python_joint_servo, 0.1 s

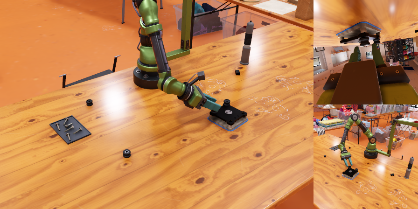R joints 45 38 21 120 47 62 15, 389 16 67, 33 79 -51, -92 38 0, 34. Camera 1199 -852 815, -68 50 -54, 59 81 1
arm.servo_j([0.777, 0.659, 0.368, 2.103, 0.826, 1.087, 0.259])
arm.gripper.move(0.034)

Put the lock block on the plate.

arm.servo_j([0.777, 0.653, 0.369, 2.102, 0.822, 1.093, 0.264])
